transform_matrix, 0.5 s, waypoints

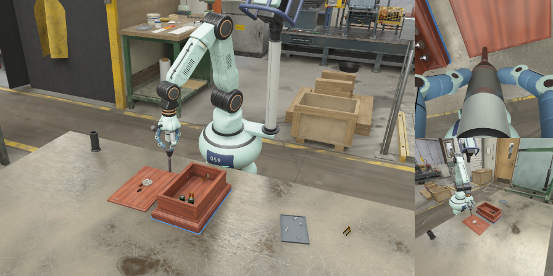R 315 -127 145, 2 0 -100, -71 -70 -1, 30, tips 0 -23 144, 21 13 144, -18 9 143. Base. Camera 1561 565 907, -82 -34 -45, -39 92 2
matrix: 0.703 -0.711 0.016 0.315 -0.711 -0.704 0.004 -0.127 0.009 -0.014 -1.000 0.145; gripper: 0.030; thumb: 0.000 -0.023 0.144; index: 0.021 0.013 0.144; middle: -0.018 0.009 0.143
base: 0.000 0.000 0.000

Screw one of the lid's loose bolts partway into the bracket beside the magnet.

matrix: 0.704 -0.710 0.016 0.315 -0.711 -0.704 0.004 -0.126 0.009 -0.014 -1.000 0.134; gripper: 0.015; thumb: 0.000 -0.011 0.138; index: 0.002 0.000 0.133; middle: -0.002 0.001 0.135
